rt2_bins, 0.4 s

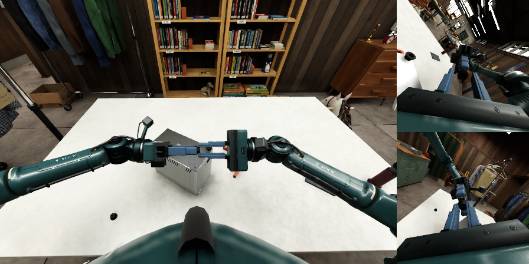R 390 -14 301, 0 100 0, 71 0 70, 17. L 391 13 301, 0 -100 0, -71 0 71, 40. Base. Camera 112 -1 633, 73 -1 -68, -1 -100 0

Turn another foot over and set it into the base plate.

0 128 128 128 128 128 128 254 128 128 128 128 126 128 255 128 128 128
